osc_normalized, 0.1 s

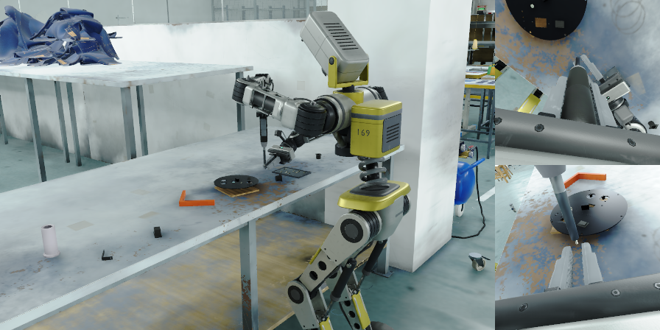R 465 -91 62, 8 92 -39, 100 -8 0, 14. L 467 -75 214, -1 -2 -100, 53 -85 1, 31. Base. Camera -802 1516 649, 63 -73 -27, -76 -64 -3

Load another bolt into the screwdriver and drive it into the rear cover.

[0.013, 0.027, 0.018, -0.018, 0.000, 0.014, 1.00, 0.047, 0.079, -0.006, 0.000, 0.000, 0.000, 1.00, 0.000, 0.000, 0.000]
